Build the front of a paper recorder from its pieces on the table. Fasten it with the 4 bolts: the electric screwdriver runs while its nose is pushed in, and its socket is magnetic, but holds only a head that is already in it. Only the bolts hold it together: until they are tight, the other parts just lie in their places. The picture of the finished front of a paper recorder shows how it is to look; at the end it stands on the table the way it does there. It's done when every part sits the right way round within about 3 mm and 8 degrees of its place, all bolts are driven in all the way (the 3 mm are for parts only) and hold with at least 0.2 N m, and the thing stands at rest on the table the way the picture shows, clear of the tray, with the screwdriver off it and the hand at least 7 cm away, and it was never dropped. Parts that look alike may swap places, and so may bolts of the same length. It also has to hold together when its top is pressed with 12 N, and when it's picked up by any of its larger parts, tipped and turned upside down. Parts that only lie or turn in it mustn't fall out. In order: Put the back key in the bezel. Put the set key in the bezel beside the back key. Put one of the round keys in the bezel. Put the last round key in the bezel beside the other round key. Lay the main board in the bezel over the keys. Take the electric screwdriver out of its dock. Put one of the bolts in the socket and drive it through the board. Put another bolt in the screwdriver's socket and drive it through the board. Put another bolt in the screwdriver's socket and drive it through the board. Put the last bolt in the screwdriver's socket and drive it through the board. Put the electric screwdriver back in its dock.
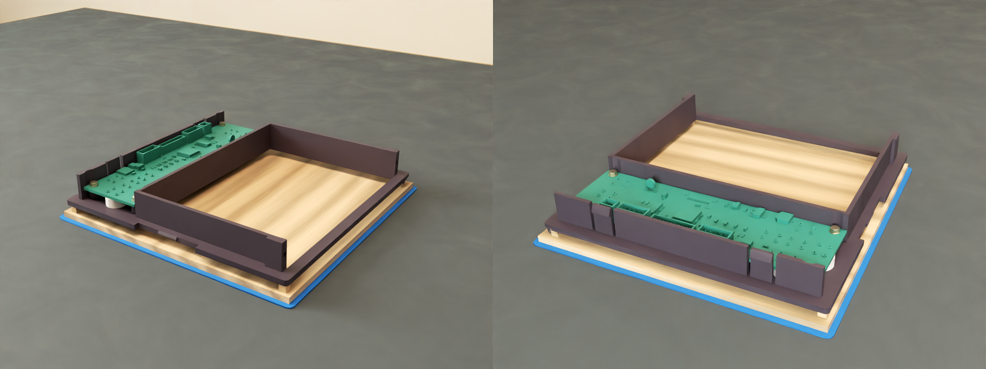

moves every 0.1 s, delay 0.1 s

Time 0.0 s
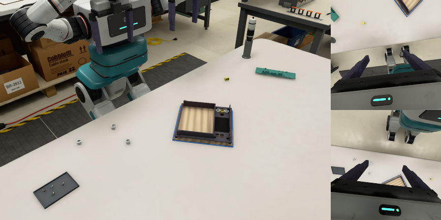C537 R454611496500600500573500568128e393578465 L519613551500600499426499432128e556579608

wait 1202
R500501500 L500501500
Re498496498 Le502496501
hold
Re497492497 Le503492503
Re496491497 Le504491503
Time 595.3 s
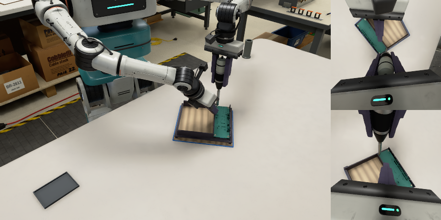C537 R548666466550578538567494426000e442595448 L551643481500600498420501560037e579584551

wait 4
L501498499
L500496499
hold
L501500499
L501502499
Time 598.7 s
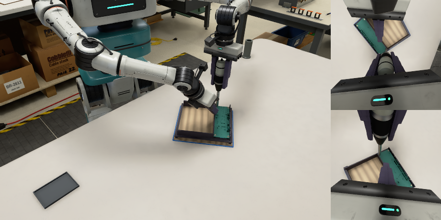C537 R548666466550578538567494426000e442595448 L550645480500600498420501560037e579585550

hold
hold
hold
hold
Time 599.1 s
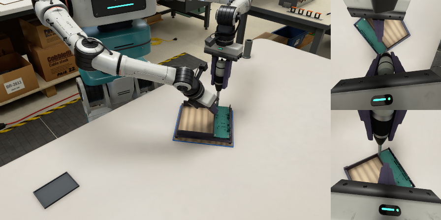C537 R548666466550578538567494426000e442595448 L550645480500600498420501560037e579585550

hold
L500505500
L500505499
hold
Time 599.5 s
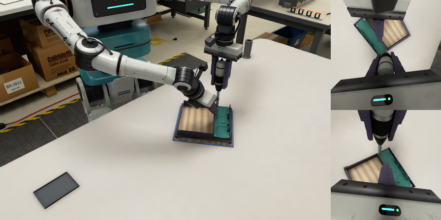C537 R548666466550578538567494426000e442595448 L550645480500600498420501560037e579585550

L501505499
hold
hold
L500505500
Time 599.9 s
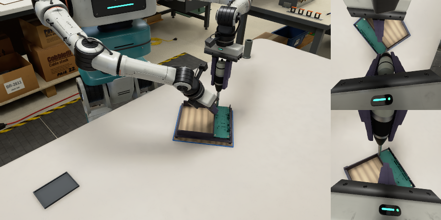C537 R548666466550578538567494426000e442595448 L550645480500600499420501560037e579585550

hold
L501505500
hold
hold
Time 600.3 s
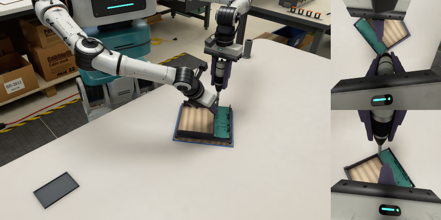C537 R548666466550578538567494426000e442595448 L550646480500600499420501560037e579585550

hold
hold
hold
L500505500
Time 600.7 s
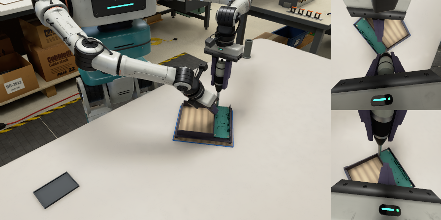C537 R548666466550578538567494426000e442595448 L550646480500600499420501560037e579585550

hold
hold
hold
hold
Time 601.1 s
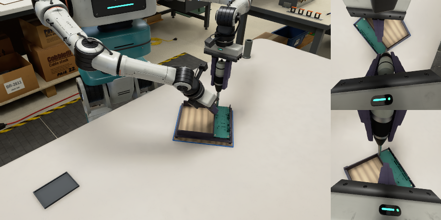C537 R548666466550578538567494426000e442595448 L550646480500600498420501560037e579585550

hold
hold
hold
hold
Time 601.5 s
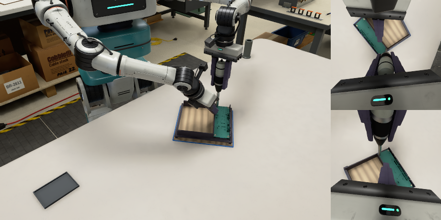C537 R548666466550578538567494426000e442595448 L550646480500600498420501560037e579585550

hold
hold
hold
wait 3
L500502500
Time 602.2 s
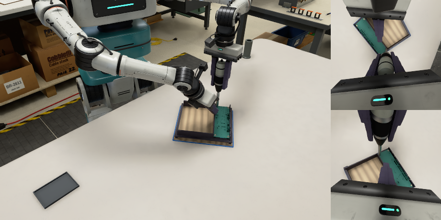C537 R548666466550578538567494426000e442595448 L550646480500600498420501560037e579585550

L500500500
L500499499
hold
L501503499
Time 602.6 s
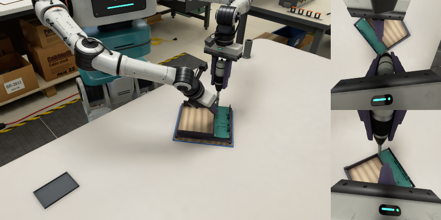C537 R548666466550578538567494426000e442595448 L550645480500600499420501560037e579585550

L501504500
L501505500
L501506500
hold
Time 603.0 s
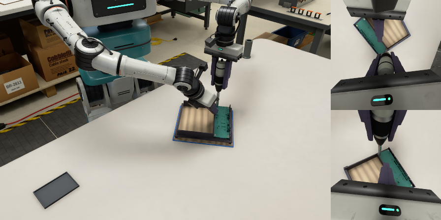C537 R548666466550578538567494426000e442595448 L550646480500600498420501560037e579585550

hold
hold
hold
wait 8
L501502500
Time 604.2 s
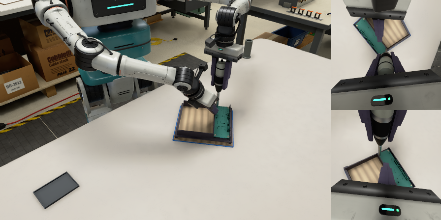C537 R548666466550578538567494426000e442595448 L550646480500600498420501560037e579586550

L502499500500500501500
L503497500501500502500
L503496499501500503500
L503495499
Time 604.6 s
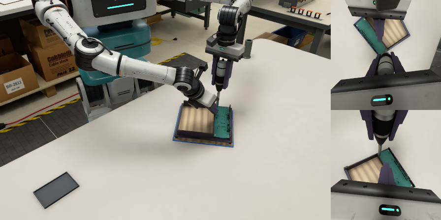C537 R548666466550578538567494426000e442595448 L551645480498600499420499560037e579585551

L501493500
L500494500
L500497500
L501497499
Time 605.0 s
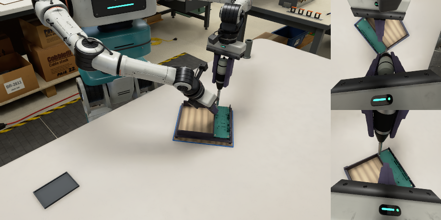C537 R548666466550578538567494426000e442595448 L551643480497600499420498560037e579585551

L501495499
L501495499
hold
hold
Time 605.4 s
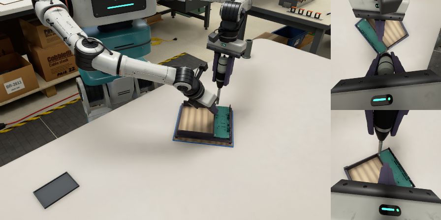C537 R548666466550578538567494426000e442595448 L551641480497600499420498560037e579584550

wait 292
R500505501 L500496500
R500496501 L500488500500500499500
R499485501500500501514 L500480502
R499470501500500500510e497479492 L502474509500498498500
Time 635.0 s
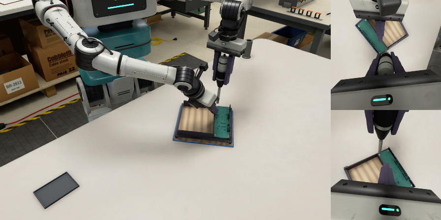C537 R549666466549578538567494426000e442595448 L551639480497600499420498560037e579584550

R495464500499500500540 L507474519500495498500
R484467496498500502500 L513482531500492499500
R472474490497499505500 L518490540500490500500
R461484486495499507500 L519493544500489500500
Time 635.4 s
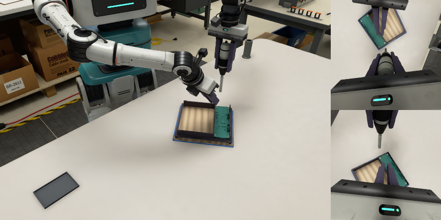C537 R545652466548580537567494426010e438585442 L555630488500600499416501554037e580579558

R453493483493499509500 L520493544500488500500
R450498480493499509500 L520493544501488500500
R451499478494499509500 L521492544501489500500
R451498479494500510500 L521492544501489500500
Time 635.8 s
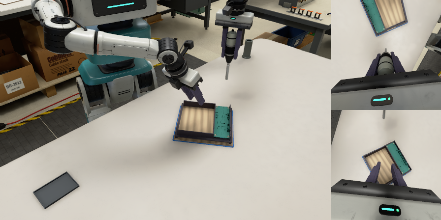C537 R524648457537589528568495427040e423572434 L565627509500600498407501537037e576574586

R450497480493500510500e474476493 L520493543501489500500
R450498480493499510500 L520493543500489500500
R450498480493499510500 L521493543500488500500
R450498480493499510500 L520493543501488500500
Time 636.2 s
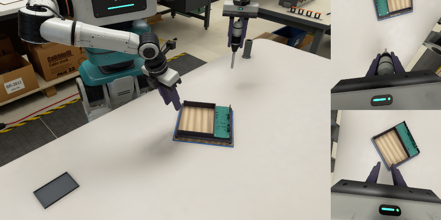C537 R505647450526595520568496427040e414565431 L573624526500600498403500523037e568571601

R450498481493499510500 L519494544501489500500
R450497482493499510500 L520494543500489499500
R452496483493499509500e476483500 L520494542500488499500
R456497484494500508500 L520494543501488500500e477497520
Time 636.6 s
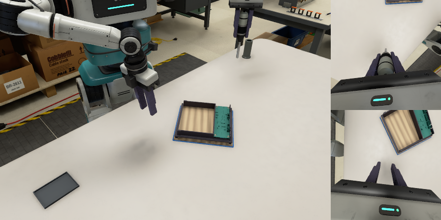C537 R483646442512599509570498428040e402559430 L582622545500600498400501505037e556566616

R463498486495500507500 L520493543501489500500
R474498490496500506500 L520493543501489500500
R484497494497500504500 L520493543501489500500
R492499497 L520493543500488499500
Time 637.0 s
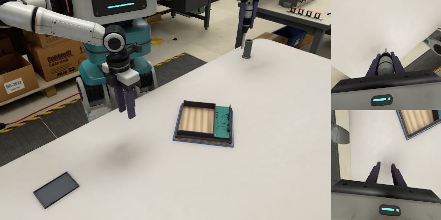C537 R467645436503600501570499428040e393554431 L591619563500600498401500488037e546565624

L520493543500488499500
L520492542501489500500e491500505
L519493541501490500500
L518496538501492499500
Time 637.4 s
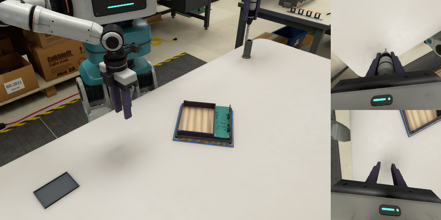C537 R465644435501600500570499428040e392554431 L600617582501600498404500471037e540564627

R500500500 L517500535501494499500
L515505530
L512508525500498500500
L508507518
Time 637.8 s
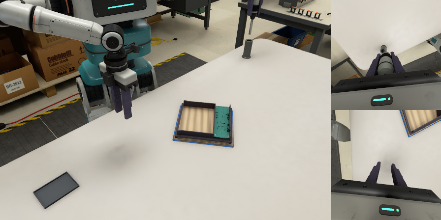C537 R465644435501600500570499428040e392554431 L608618599501600498408500462037e539564628

L505504512
L502501506
hold
hold
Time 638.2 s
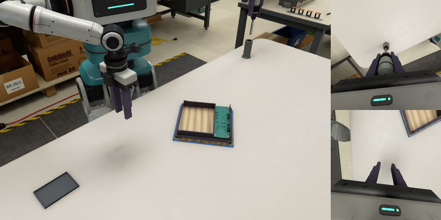C537 R465644435501600500570499428040e392554431 L610620603501600498408500461037e539564628

hold
L500499500
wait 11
L499503499
L499509499
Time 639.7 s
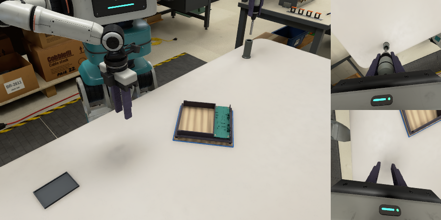C537 R465644435501600500570499428040e392554431 L610620603501600498408500461037e539564628

L499512499
L498512500
L498511500
L499510500
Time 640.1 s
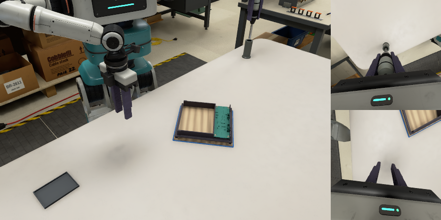C537 R465644435501600500570499428040e392554431 L610626603501600498408500461037e538565629

L500510500
L500511500
L500516499
L499523499
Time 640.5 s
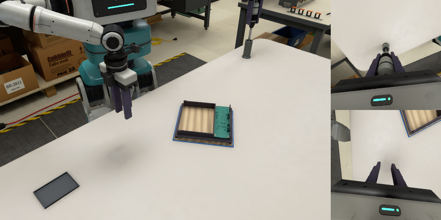C537 R465644435501600500570499428040e392554431 L610633603501600498408500461037e538567629

L499527500
L500528500e500510501
L500524500
L500518499
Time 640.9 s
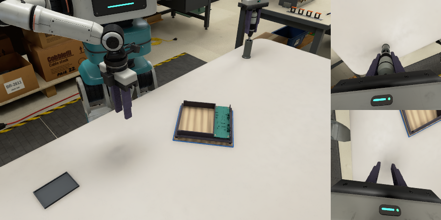C537 R465644435501600500570499428040e393553431 L610644603501600498408500461037e538570629

L499511500
L500507499
L499506500
L500506500
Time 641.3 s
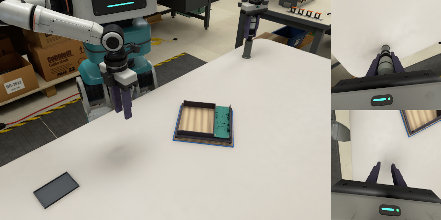C537 R465644435501600500570499428040e393553431 L610650603501600498408501461037e539572629

hold
L499501500
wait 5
L499501499500500500519
hold
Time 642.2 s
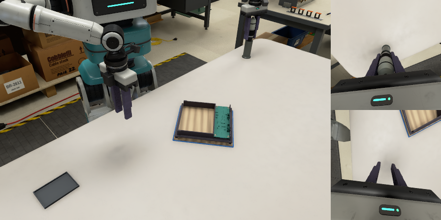C537 R465644435501600500570499428040e393553431 L610651603502600498408501461037e539572629

hold
hold
hold
L500500501
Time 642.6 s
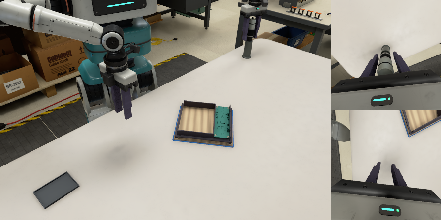C537 R465644435501600500570499428040e393553431 L610651603502600498408501461056e539572629

hold
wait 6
L500495500
L500486500
L500476500
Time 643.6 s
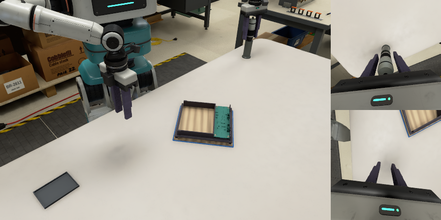C537 R465644435501600500570499428040e393553431 L610649603502600498408501461056e538572629

L500466500
L499460500500500500506e498493500
Re500501500 L499458500
L498459500e501492499
